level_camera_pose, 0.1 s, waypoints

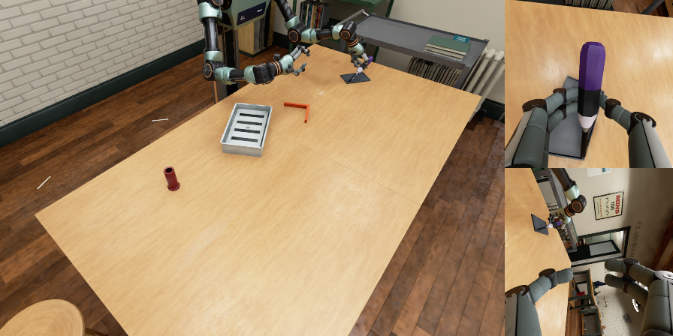R 240 602 1252, 87 -4 49, 3 -99 -13, 40, tips 0 -29 129, 12 28 131, -12 28 131. L 628 804 1581, 55 83 -1, 48 -32 -82, 24, tips 0 20 146, 12 -21 146, -12 -21 146. Base. Camera 877, -1 72 69, 100 1 0
R560650563587496549503401487040t500500500i500500500m500500500 L657701645555583499548468418024t500500500i500500500m500500500 B500500500

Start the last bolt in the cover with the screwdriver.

R560650563587496549503401487042t500500501 L657700645546588515558483420009t500478491i500520492m500519493
